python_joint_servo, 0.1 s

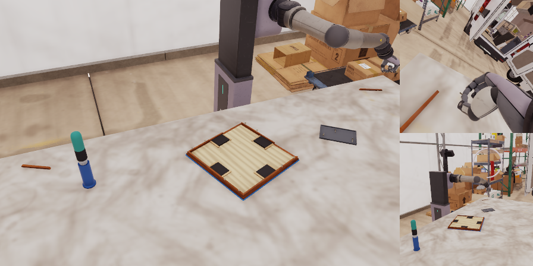R joints 98 86 67 99 -116 -43 51, 502 -409 121, 5 13 -99, 92 -40 -1, 0, tips 15 34 90, 16 45 91, 6 37 57, -8 35 50. Torso joints 763. Base. Camera -855 -1491 914, 28 74 -61, 94 -35 0
arm.servo_j([1.710, 1.506, 1.167, 1.724, -2.018, -0.747, 0.896])
arm.gripper.move(0.000)
arm.move_thumb(0.015, 0.034, 0.090)
arm.move_index(0.016, 0.045, 0.091)
arm.move_middle(0.006, 0.037, 0.057)
arm.move_ring(-0.008, 0.035, 0.050)
torso.move(0.763)
base.move(0.000, 0.000, 0.000)

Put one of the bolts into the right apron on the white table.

arm.servo_j([1.715, 1.457, 1.168, 1.698, -2.018, -0.757, 0.922])
arm.move_thumb(0.015, 0.036, 0.089)
arm.move_index(0.016, 0.044, 0.090)
